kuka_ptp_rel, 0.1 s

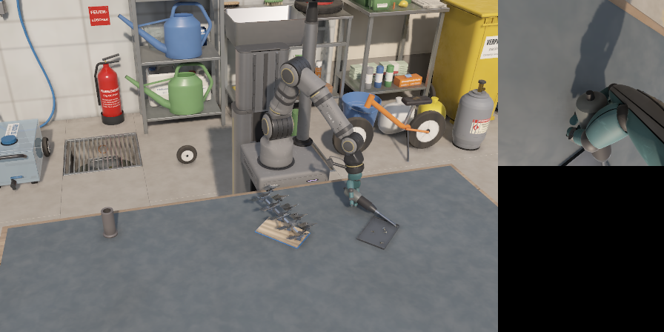R joints -5 14 26 122 -14 31 -103, 415 165 796, 66 -27 -70, -50 54 -68, 2, tips 13 29 103, 18 45 104, 3 42 103. Torso joints 430. Base. Camera 1742 -602 1843, -82 24 -52, 27 96 1

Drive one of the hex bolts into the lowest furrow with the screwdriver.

PTP_REL {A1 -0.17, A2 0.21, A3 -0.08, A4 -0.03, A5 -0.24, A6 -0.15, A7 0.27}
GRIP(0.0)
